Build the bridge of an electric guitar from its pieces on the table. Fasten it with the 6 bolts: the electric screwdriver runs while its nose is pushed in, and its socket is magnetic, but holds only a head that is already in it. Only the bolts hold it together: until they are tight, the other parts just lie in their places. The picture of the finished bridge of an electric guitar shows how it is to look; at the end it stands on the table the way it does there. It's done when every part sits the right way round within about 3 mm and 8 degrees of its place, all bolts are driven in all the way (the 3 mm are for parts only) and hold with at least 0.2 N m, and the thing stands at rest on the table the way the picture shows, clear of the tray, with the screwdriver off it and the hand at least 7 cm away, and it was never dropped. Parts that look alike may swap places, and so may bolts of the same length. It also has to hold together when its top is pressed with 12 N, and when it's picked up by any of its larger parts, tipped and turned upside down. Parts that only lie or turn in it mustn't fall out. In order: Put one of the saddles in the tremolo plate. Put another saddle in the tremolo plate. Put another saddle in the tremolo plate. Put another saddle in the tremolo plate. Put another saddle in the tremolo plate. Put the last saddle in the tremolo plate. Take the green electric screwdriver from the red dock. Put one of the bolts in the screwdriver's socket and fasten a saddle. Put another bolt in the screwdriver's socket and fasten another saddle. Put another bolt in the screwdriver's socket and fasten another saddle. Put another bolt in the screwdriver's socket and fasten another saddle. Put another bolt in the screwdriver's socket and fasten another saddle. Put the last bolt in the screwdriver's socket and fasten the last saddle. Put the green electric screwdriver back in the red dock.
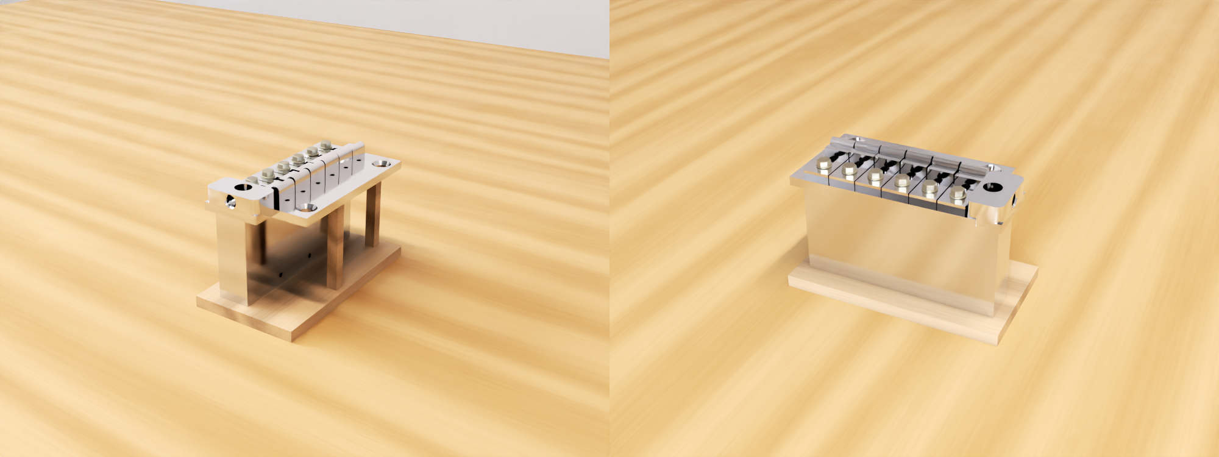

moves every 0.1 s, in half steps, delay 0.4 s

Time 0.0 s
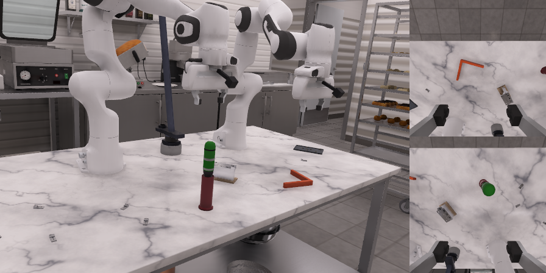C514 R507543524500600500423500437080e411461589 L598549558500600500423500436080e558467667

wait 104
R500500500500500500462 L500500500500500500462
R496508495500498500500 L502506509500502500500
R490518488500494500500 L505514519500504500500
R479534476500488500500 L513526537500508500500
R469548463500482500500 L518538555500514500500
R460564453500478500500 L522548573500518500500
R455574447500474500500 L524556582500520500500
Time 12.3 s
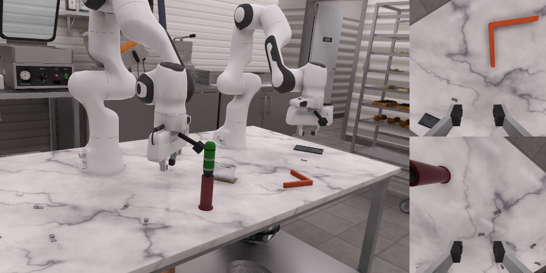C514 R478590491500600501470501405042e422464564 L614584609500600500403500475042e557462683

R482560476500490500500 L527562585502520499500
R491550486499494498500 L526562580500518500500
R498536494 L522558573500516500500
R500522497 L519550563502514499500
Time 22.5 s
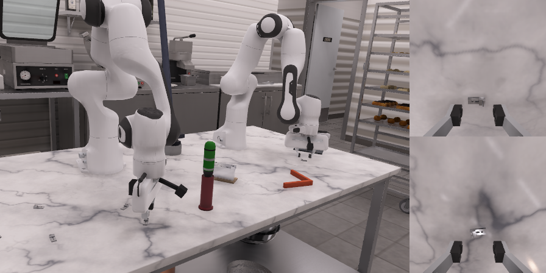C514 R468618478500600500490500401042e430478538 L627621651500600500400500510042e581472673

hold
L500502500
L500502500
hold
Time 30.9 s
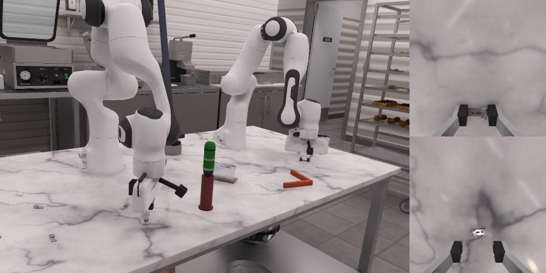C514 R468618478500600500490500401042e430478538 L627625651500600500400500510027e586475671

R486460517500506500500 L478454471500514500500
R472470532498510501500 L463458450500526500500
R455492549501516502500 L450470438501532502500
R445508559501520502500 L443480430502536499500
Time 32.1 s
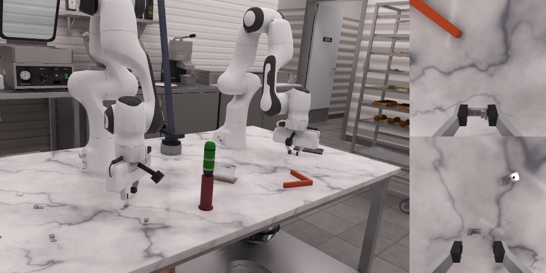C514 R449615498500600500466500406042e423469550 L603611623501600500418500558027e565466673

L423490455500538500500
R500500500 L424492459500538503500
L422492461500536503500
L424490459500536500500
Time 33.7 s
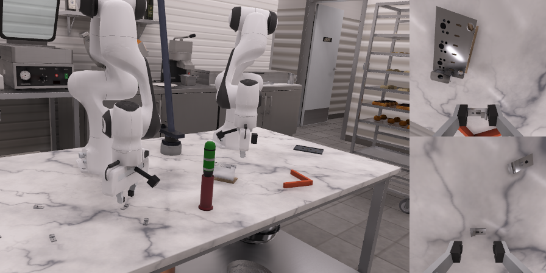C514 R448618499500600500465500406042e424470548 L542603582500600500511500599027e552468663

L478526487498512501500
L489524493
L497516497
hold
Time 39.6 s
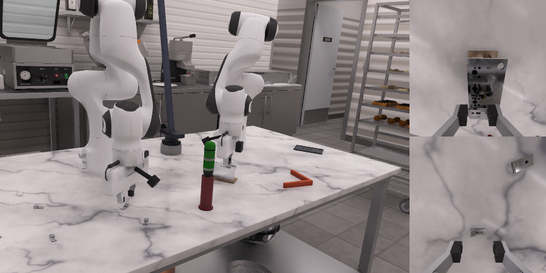C514 R447618499500600500465500406042e424470548 L529608572500600500534500594027e550475650

R497524500 L500508500
R500518500 L500506500
R500514500 L501504502
R502508499 L500504500
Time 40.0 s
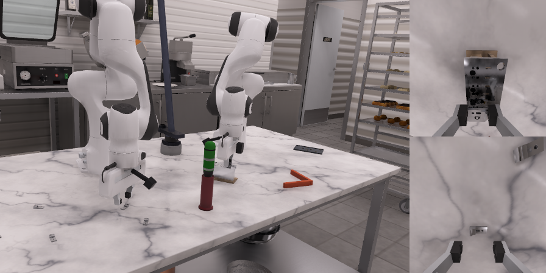C514 R445621501500600500465500406042e424471546 L530610572500600500534500594027e551476650

R500506500
L502502499
R498502501 L503502500
R500502500
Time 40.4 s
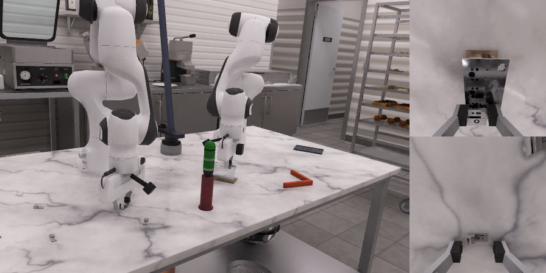C514 R444624500500600500465500406042e426474542 L530611572500600500534500594027e551476649

R500504500
hold
hold
hold
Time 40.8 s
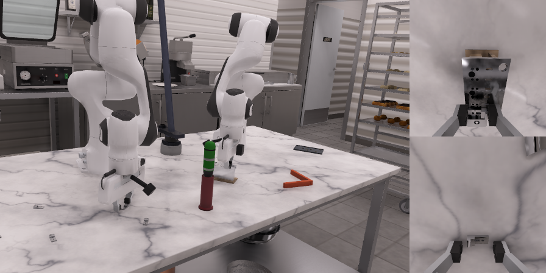C514 R444625501500600500465500406042e426475541 L530611572500600500534500594027e551477648

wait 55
L500500500500500500514
L500500500500500500509
hold
hold
L500498500
L500488500
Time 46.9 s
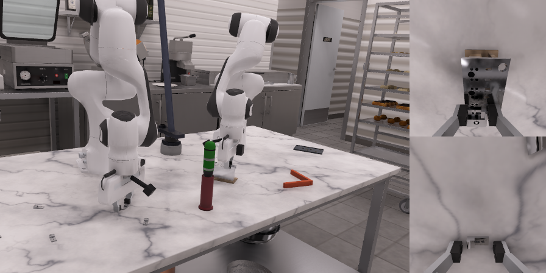C514 R444625501500600500465500406042e426475541 L530611572500600500534500594027e551477648

L502476499
L507466502500498500500
L522462508500492500500
L551466517500482500500
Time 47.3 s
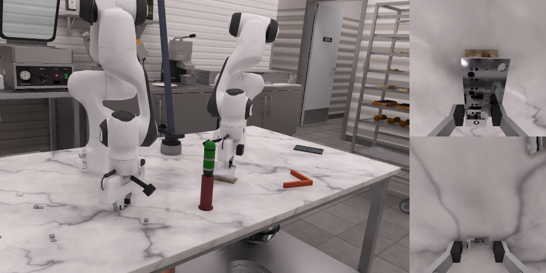C514 R444625501500600500465500406042e426475541 L530611572500600500534500594036e551476649

L577472526500472500500
L594480533502466499500
L599484534502464499500
L605488537500464500500
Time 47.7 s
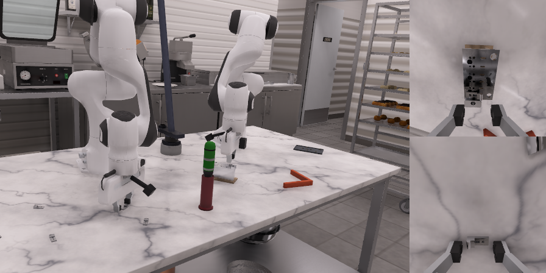C514 R444625501500600500465500406042e426475541 L535603574500600499528501596036e551472656

L606490542500462500500
L604492540500462500500
L603492539503462500500
L603494539503462500500
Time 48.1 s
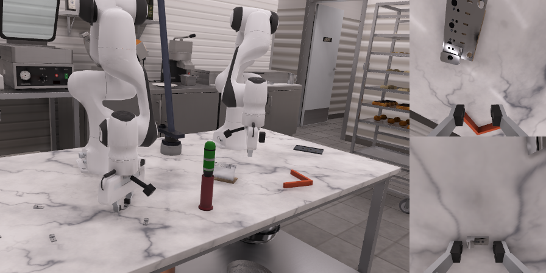C514 R444625501500600500465500406042e426475541 L554600580500600500505500600036e553468663

L603494539500462500500
L603496539500464500500
L602494537502464499500
L594494533502466499500
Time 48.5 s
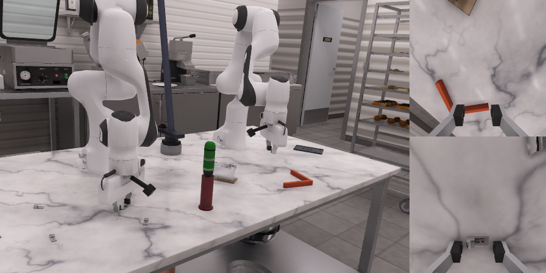C514 R444625501500600500465500406042e426475541 L576598589500600500477500597036e556466669

L581496528500470497500
L566496523500476497500
R500500500500500500460 L551498520500482500500
R500500500500500500460 L536498514500488500500
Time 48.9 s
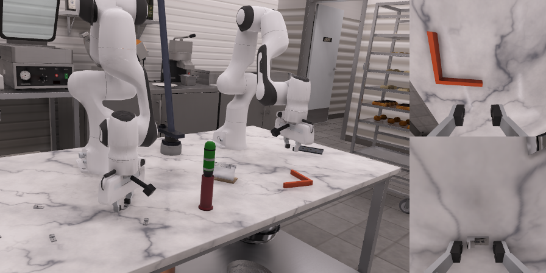C514 R444625501500600500465500406042e426475541 L598597597499600500451500587036e560466672

R500500500500500500461 L522500510500492500500
hold
L503500500
hold
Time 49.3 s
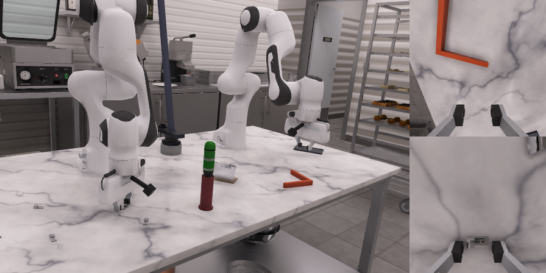C514 R444625501500600500465500406032e426475541 L611596602499600500437500578036e563466673

hold
hold
hold
hold
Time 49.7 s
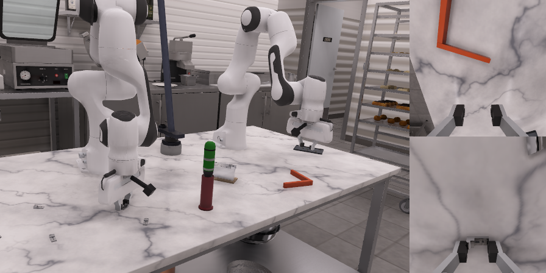C514 R444625501500600500465500406027e426475541 L613596603500600500435500576036e564466673

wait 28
R500496500
R500484500
R505468503
R517454511
R538450523
R562456536
R583468545
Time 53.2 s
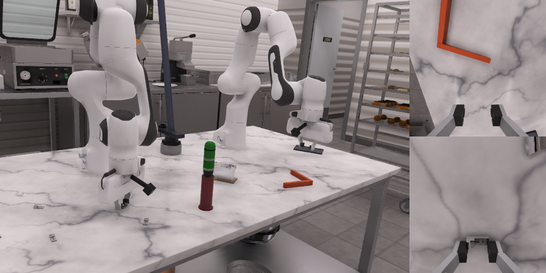C514 R444624501500600500465500406027e426474542 L613596603500600500436500576036e564466673

R594480552
R595484556
R593484563
R588482570
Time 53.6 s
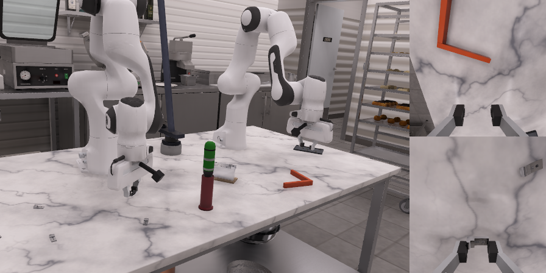C514 R452614505500600500464500407027e424468554 L613596603500600500436500576036e564466673

R581482578
R575484583
R572488588
R572488588
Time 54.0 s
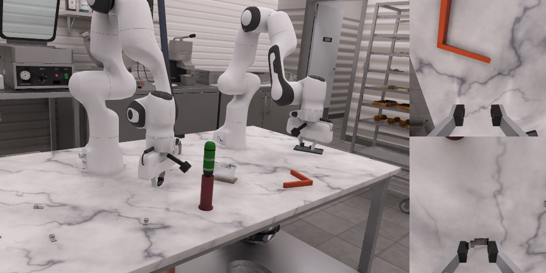C514 R474610519499600500464499407027e428466563 L613596603500600500436500576036e564466673

R572488586
R574488584
R575490583
R578490580
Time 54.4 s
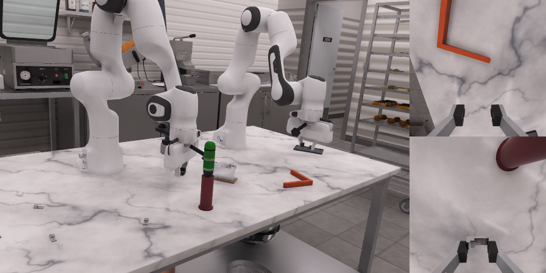C514 R488607535499600500464499407027e430465568 L613596603500600500436500576036e564466673

R579490575
R576490572
R570496564
R559506552
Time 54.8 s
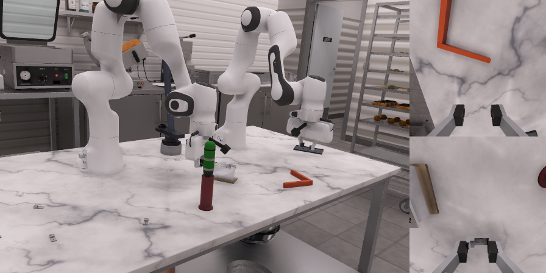C514 R504604553499600500464499407027e434466572 L613596603500600500436500576036e564466673

R541518533
R523526518
R508524506
R500516500
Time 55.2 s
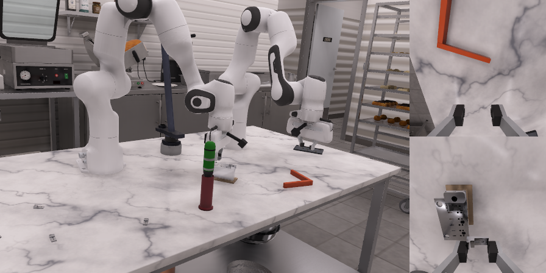C514 R522603570499600500464499407027e443469574 L613596603500600500436500576036e564466673

hold
hold
R500500500
hold
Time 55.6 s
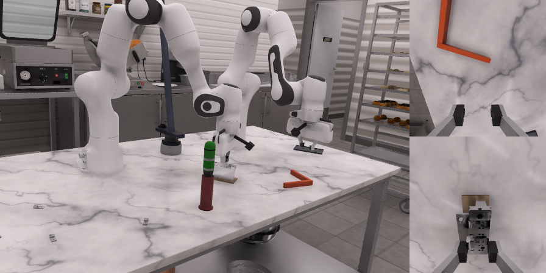C514 R526607574499600500465500406027e448472573 L613596603500600500436500576036e564466673

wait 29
R500502500
R502508499
R502512499
R502510499
R502506499
R500504497
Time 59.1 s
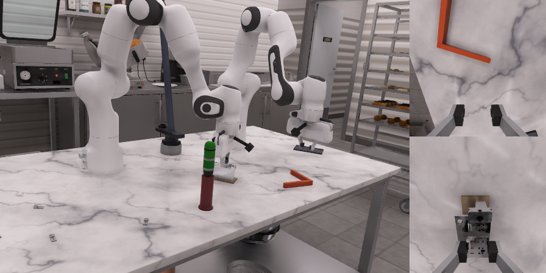C514 R526608574500600500465500406027e449472573 L613596603500600500436500576036e564466673

R500504497
R502504499
R502504499
hold
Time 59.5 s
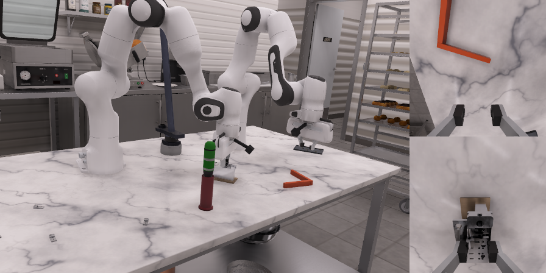C514 R527610574500600500465500406027e450474572 L613596603500600500436500576036e564466673

R502500499
hold
hold
hold
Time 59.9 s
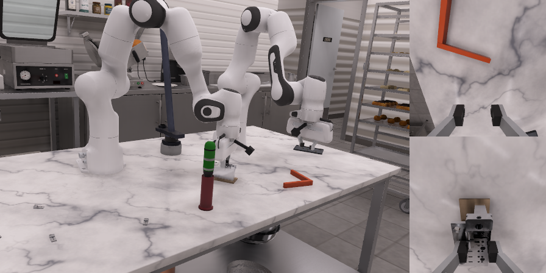C514 R527611573500600500465500406027e451474572 L613596603500600500436500576036e564466673

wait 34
R500500500500500500515
R500500500500500500509
hold
hold
hold
hold
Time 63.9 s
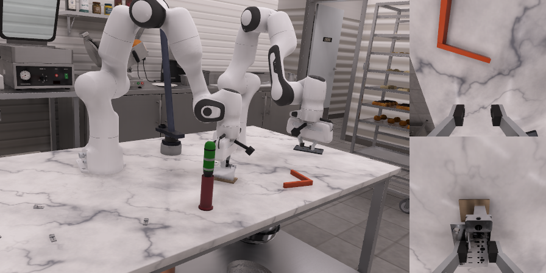C514 R527611573500600500465500406030e451474572 L613596603500600500436500576036e564466673

hold
R500488500
R499476498
R495464494
R483464489500498500506
R458472475500496500500
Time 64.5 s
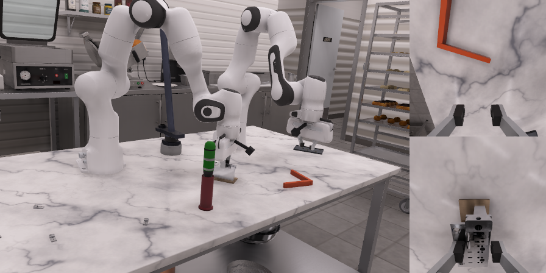C514 R527611573500600500465500406036e451474572 L613596603500600500436500576036e564466673

R435486460500494500500
R416496448500492500500
R405504444501490502500
R405510437501490502500
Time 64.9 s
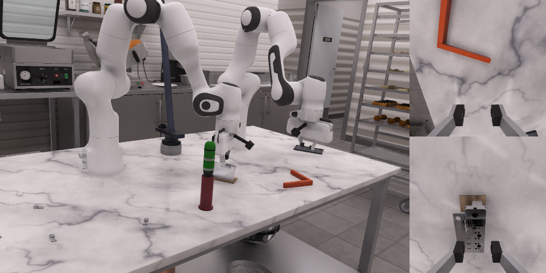C514 R524604571500600500466500406040e443469574 L613596603500600500436500576036e564466673

R409514433498490501500
R415514428498490501500
R420514424498492501500
R423516418500492500500
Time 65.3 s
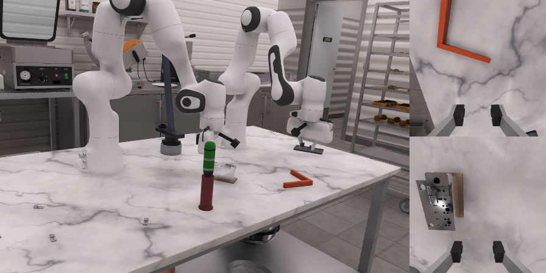C514 R509603562500600500471500404042e434466574 L613596603500600500436500576036e564466673

R428518414500490500500
R437516409500490503500
R444514406500490503500
R450514401498492501500
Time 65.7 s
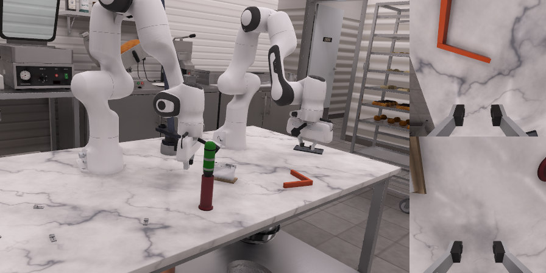C514 R490606546500600500478500402042e428464573 L613596603500600500436500576036e564466673

R458518397498492501500
R466518395498492501500
R472516393498492501500
R477516389499490498500
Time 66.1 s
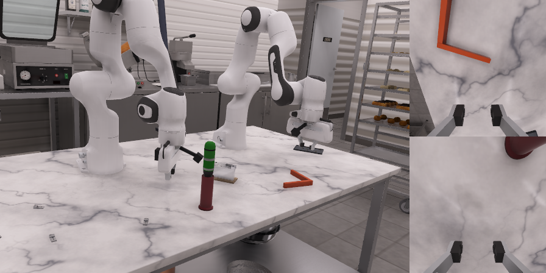C514 R476609527500600501487501401042e427465566 L613596603500600500436500576036e564466673

R480518389499492498500
R483516402498494501500
R487514417498494501500
R491514437497494500500
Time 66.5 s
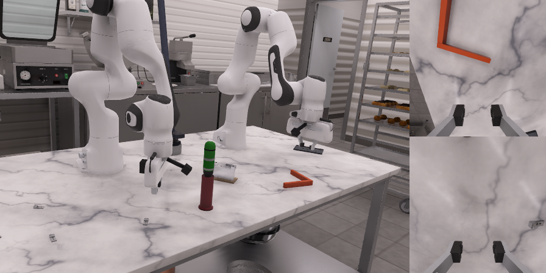C514 R469613505500600501494501400042e429469554 L613596603500600500436500576036e564466673

R494516455499496498500
R498514476
R499514490
R502510499
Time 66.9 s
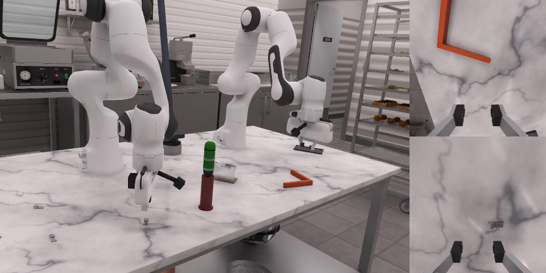C514 R465616484499600501500501400042e429475542 L613596603500600500436500576036e564466673

hold
hold
hold
hold
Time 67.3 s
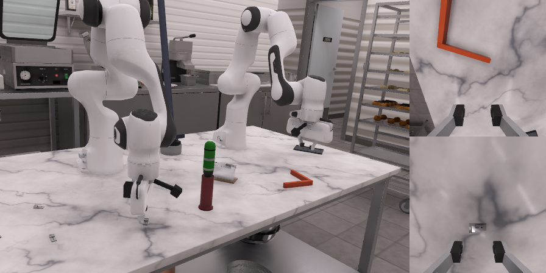C514 R464619478500600501502501400042e430478537 L613596603500600500436500576036e564466673

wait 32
R500504500
R502512499
R503520500
R500522500
R500518500
